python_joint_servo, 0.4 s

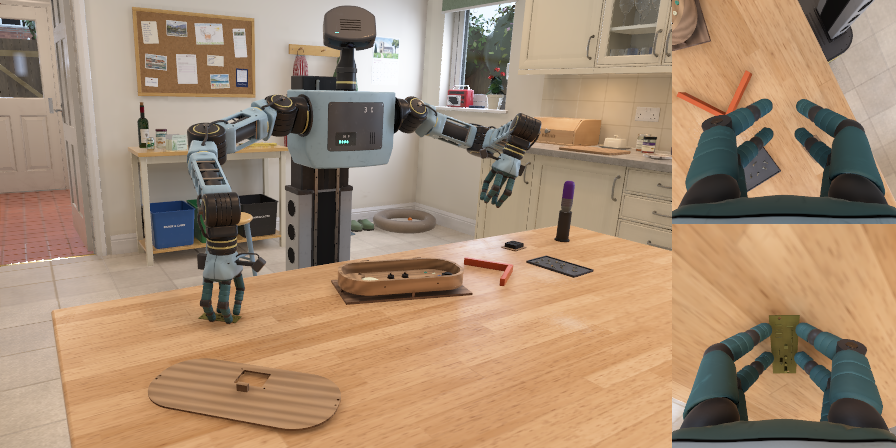R joints 58 67 -74 61 86 -72 36, 470 -540 775, 0 0 -100, 74 -68 0, 24, tips 19 -20 131, 19 20 131, -19 20 131, -19 -20 131. L joints 38 65 -30 108 94 -104 5, 403 290 933, -17 -30 -94, -86 50 0, 24, tips 18 20 131, 19 -20 131, -19 -20 131, -19 20 131. Torso joints 668. Base. Camera 1455 -861 1228, -83 50 -25, 51 86 2
right.servo_j([1.006, 1.171, -1.291, 1.071, 1.499, -1.257, 0.624])
right.gripper.move(0.024)
right.move_thumb(0.019, -0.020, 0.131)
right.move_index(0.019, 0.020, 0.131)
right.move_middle(-0.019, 0.020, 0.131)
right.move_ring(-0.019, -0.020, 0.131)
left.servo_j([0.656, 1.132, -0.527, 1.879, 1.647, -1.818, 0.083])
left.gripper.move(0.024)
left.move_thumb(0.018, 0.020, 0.131)
left.move_index(0.019, -0.020, 0.131)
left.move_middle(-0.019, -0.020, 0.131)
left.move_ring(-0.019, 0.020, 0.131)
torso.move(0.668)
base.move(0.000, 0.000, 0.000)

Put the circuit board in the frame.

right.servo_j([1.004, 1.166, -1.291, 1.063, 1.500, -1.255, 0.620])
right.gripper.move(0.000)
right.move_thumb(0.019, -0.011, 0.131)
right.move_index(0.019, 0.011, 0.131)
right.move_middle(-0.019, 0.011, 0.131)
right.move_ring(-0.019, -0.011, 0.131)
left.servo_j([0.659, 1.129, -0.529, 1.876, 1.645, -1.821, 0.083])
